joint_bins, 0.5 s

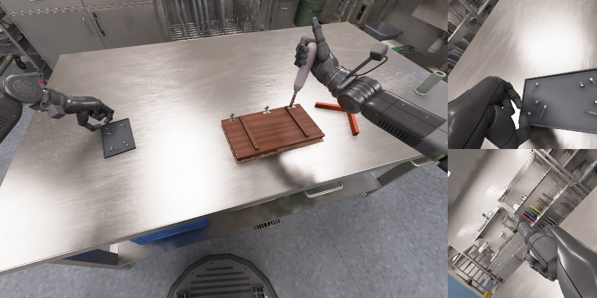R joints 76 58 -73 87 52 13 112, 675 -226 240, 34 94 8, 93 -35 14, 0, tips 67 95 80, 22 40 74, 5 36 71, -11 32 67, -28 42 73. L joints 68 53 -50 68 89 -65 -33, 615 377 15, -3 -2 -100, -80 60 1, 3, tips 18 -34 107, 18 -60 108, 6 -43 74, -10 -40 66, -21 -39 60. Torso joints 179. Base. Camera 157 -5 490, 58 -5 -81, -6 -100 1

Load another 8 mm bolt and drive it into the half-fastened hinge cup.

124 126 131 127 129 128 124 0 128 128 128 128 128 128 128 128 128 128 128 128 128 128 128 128 128 128 127 128 128 128 8 128 128 128 128 128 128 128 128 128 128 128 128 128 128 128 128 128 128 128
